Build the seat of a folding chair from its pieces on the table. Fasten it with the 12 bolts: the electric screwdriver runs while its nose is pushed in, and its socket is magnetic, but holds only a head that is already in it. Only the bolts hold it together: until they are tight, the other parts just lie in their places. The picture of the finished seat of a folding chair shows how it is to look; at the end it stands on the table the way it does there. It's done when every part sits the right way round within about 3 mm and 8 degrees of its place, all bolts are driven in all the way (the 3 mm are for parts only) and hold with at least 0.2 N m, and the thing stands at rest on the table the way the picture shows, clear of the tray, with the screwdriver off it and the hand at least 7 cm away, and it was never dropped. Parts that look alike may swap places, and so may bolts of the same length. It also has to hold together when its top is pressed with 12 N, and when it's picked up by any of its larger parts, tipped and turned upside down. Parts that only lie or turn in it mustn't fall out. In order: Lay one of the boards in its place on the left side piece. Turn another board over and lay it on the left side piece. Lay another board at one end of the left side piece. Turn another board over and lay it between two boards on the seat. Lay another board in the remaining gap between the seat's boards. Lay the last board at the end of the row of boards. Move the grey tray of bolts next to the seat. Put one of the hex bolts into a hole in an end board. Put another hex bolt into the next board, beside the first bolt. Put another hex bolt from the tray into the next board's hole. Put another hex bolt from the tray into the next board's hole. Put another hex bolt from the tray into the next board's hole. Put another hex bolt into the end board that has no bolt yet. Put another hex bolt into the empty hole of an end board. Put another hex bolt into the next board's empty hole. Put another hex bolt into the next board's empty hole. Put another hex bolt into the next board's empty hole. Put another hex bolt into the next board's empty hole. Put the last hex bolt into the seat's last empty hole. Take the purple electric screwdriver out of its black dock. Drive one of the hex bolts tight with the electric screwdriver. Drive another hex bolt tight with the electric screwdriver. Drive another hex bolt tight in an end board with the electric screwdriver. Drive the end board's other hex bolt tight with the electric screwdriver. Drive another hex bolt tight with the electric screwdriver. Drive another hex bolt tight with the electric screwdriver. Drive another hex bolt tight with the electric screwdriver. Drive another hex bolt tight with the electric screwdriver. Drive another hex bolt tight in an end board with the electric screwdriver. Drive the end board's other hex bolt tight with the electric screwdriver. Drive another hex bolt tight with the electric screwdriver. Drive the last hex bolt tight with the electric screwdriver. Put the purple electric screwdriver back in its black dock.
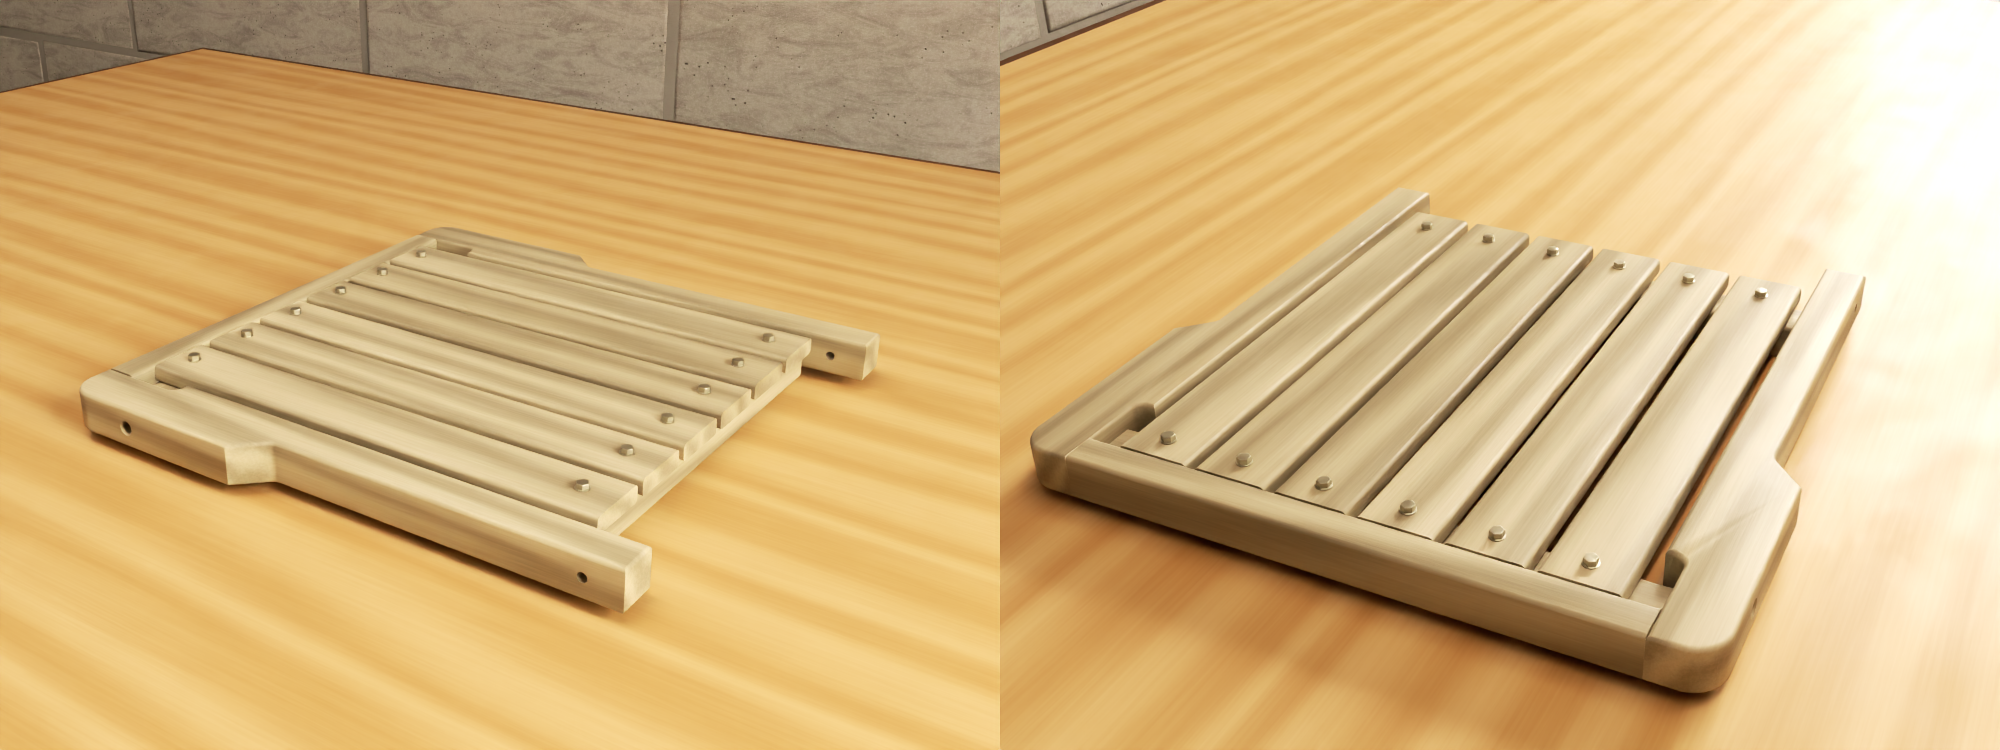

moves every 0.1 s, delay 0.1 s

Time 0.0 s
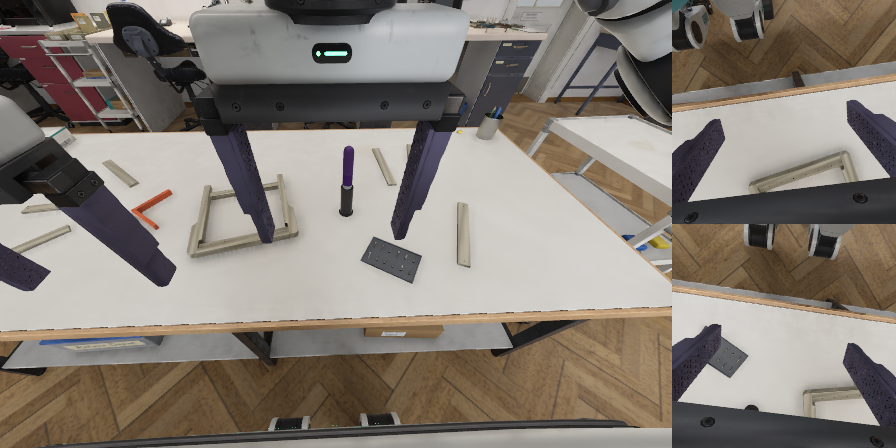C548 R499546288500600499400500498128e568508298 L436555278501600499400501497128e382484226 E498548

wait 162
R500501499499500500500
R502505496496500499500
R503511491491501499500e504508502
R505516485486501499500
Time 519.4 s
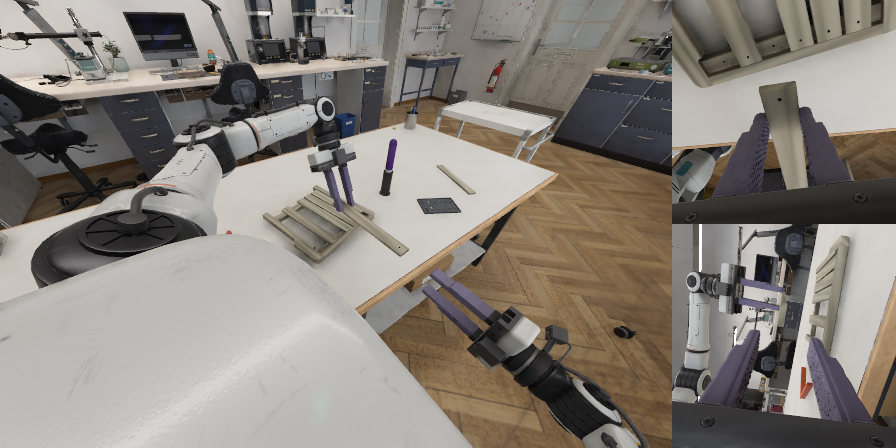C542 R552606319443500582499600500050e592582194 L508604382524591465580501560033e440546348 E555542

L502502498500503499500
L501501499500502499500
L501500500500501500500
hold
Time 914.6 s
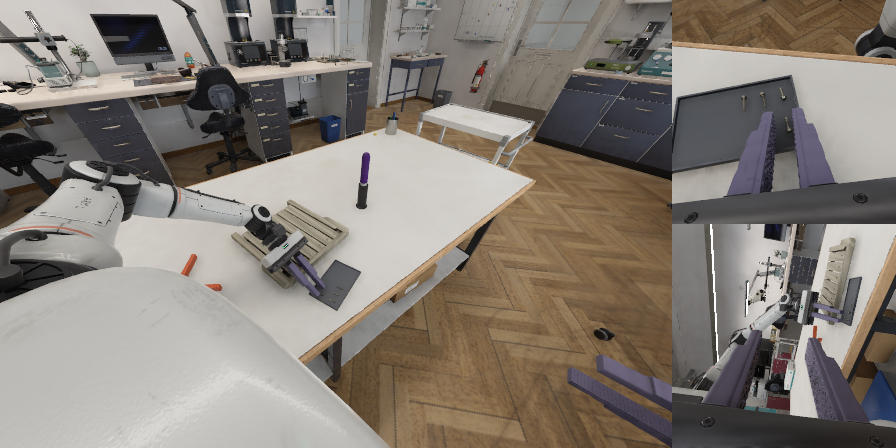C542 R589592273422500563500600499046e617560169 L488643335564564458444502417018e406551323 E538542

hold
L500500500500500500496
hold
hold
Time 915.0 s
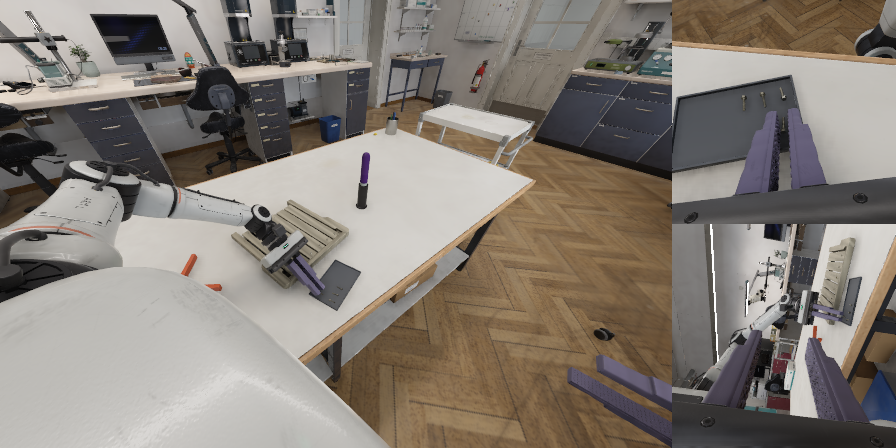C542 R589592273422500563500600499046e617560169 L488643335564564458444502417010e406551323 E538542

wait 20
L500501500500501500500
L500502500500502500500
L501503500500503500500
L501503501
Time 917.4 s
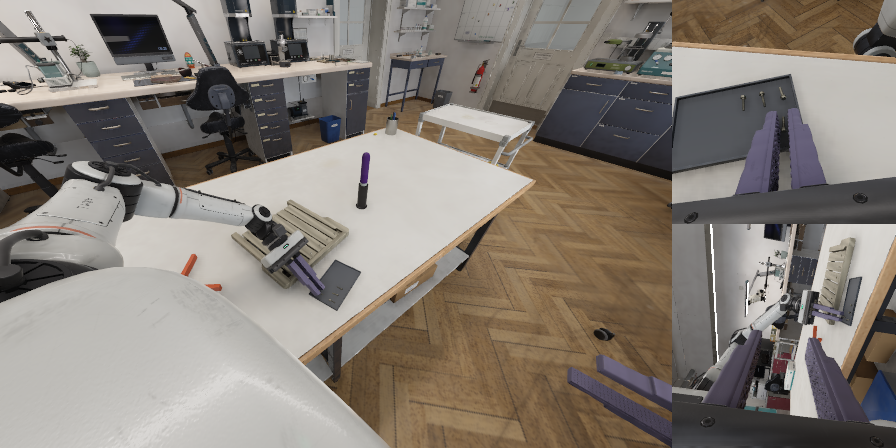C542 R589592273422500563500600499046e617560169 L488643335564564457443502418010e406552324 E538542

L500502501500501501500
hold
hold
L500502500500500500497
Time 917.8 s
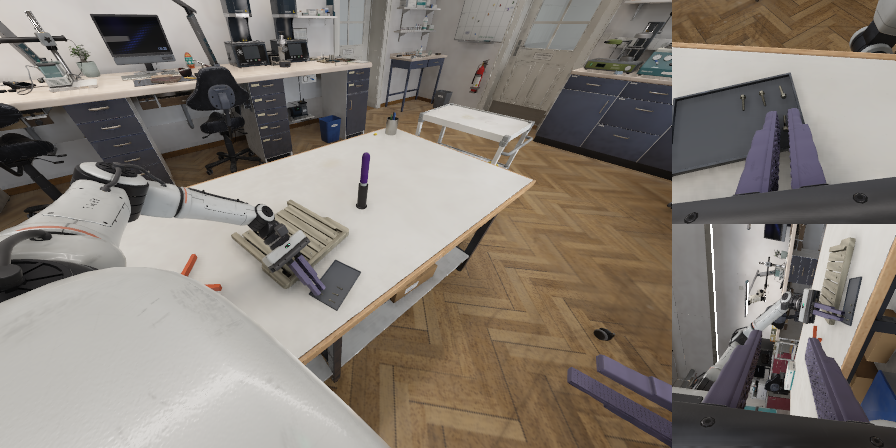C542 R589592273422500563500600499046e617560169 L489644335562564455441501419010e408552325 E538542

hold
hold
L499502499500500500497
hold
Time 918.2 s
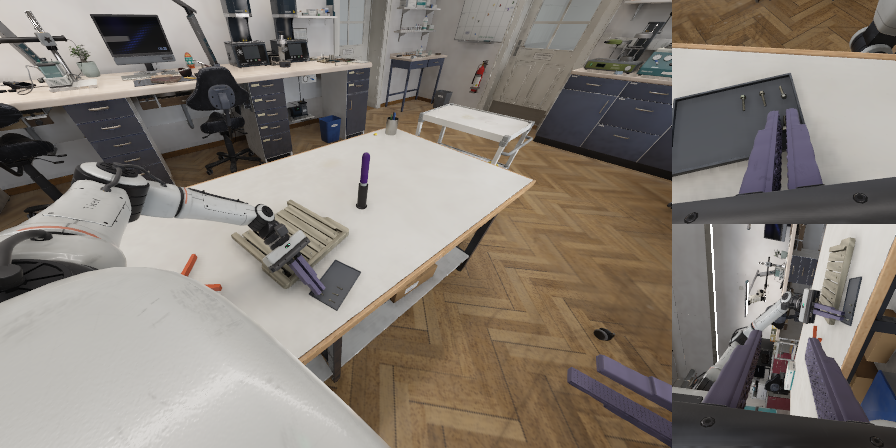C542 R589593273422500563500600499046e617560169 L489644335563564455441502420006e408552325 E538542

hold
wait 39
L499496499
L499485499
L496476507503500504500
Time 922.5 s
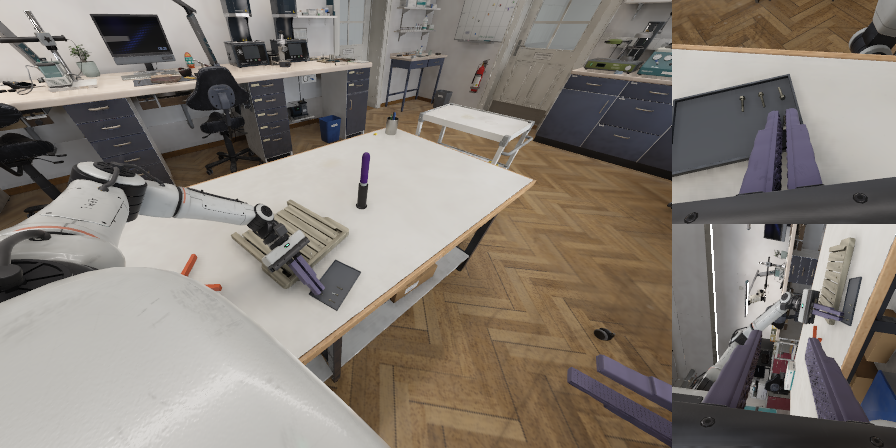C542 R589592273422500563500600499046e617560169 L488642335563564455441502419006e407552324 E538542

L485476520507500510500
L476481532511501515500
L470491540514501519500
L467497544516500521500
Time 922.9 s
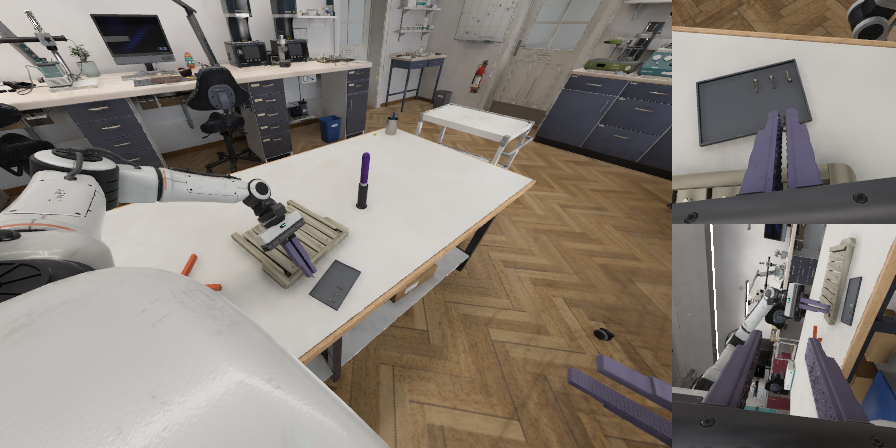C542 R589592273422500563500600499046e617560169 L481633345550579464440502420006e402546322 E538542

L465498546517500522500e504490504
L465498546517500523500
L465499546517500523500
L465499546517500522500
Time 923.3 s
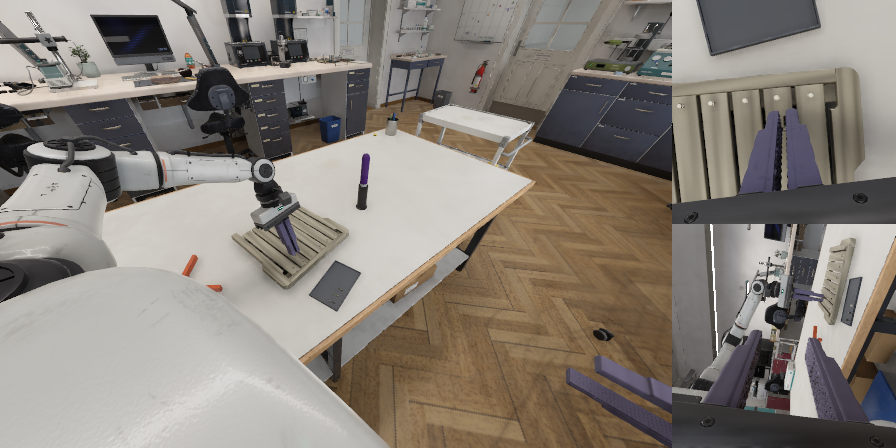C542 R590593273422500563500600499046e617560169 L466633365520597487440502420006e404542323 E538542

L465497546517500522500
L464496546516500523500e515496510
L465495546516500523500
L466495546517500522500
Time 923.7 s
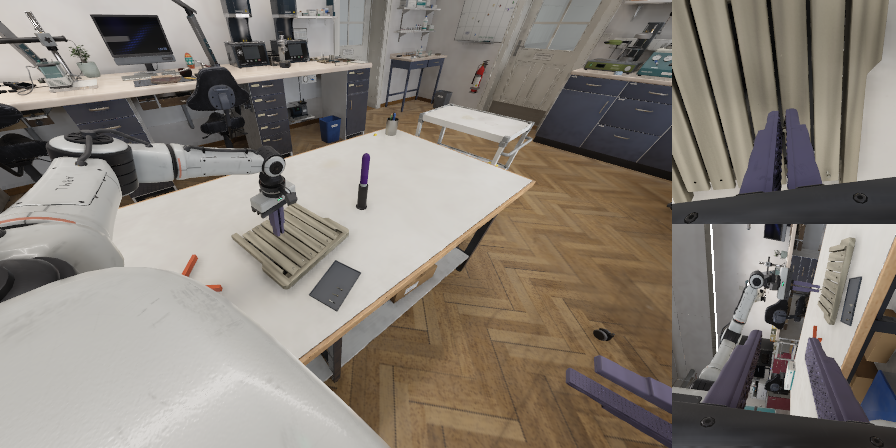C542 R589593273422500563500600499046e617560169 L450631385487599511439501420006e409541327 E538542

L468497543516501521500
L473501535513501518500e519503510
L483508522508500512500
L491510512505500506500
